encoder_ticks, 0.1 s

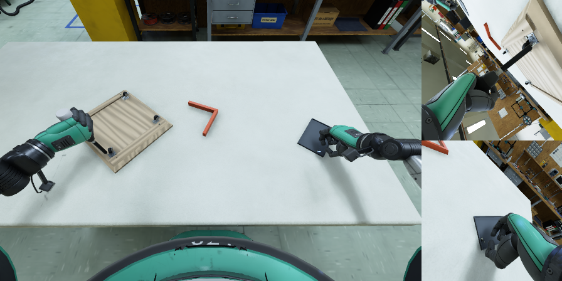R joints -17 46 12 107 54 -46 -11, 428 -393 26, 8 2 -100, 98 20 8, 2, tips 17 35 106, 18 59 108, 6 43 74, -10 40 66, -22 39 60. L joints -41 52 22 119 -22 12 -21, 457 374 169, 96 26 -9, -25 96 12, 0, tips 35 -64 102, 20 -38 66, 5 -37 67, -10 -33 62, -22 -32 59. Torso joints 280. Base. Head 0 52. Camera 112 0 561, 54 0 -84, 0 -100 0
1849,2571,2185,3264,2664,1520,1928,2,17,35,106,18,59,108,6,43,74,-10,40,66,-22,39,60,1578,2634,2294,3400,1797,2181,1813,0,35,-64,102,20,-38,66,5,-37,67,-10,-33,62,-22,-32,59,280,0,0,2048,2049,2640

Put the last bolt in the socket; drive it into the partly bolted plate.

1848,2571,2185,3264,2665,1520,1928,2,17,35,106,18,59,108,6,43,74,-10,41,66,-22,39,60,1576,2637,2295,3401,1798,2180,1815,0,35,-66,102,21,-46,57,5,-45,62,-11,-41,56,-23,-42,48,280,0,0,2048,2050,2640
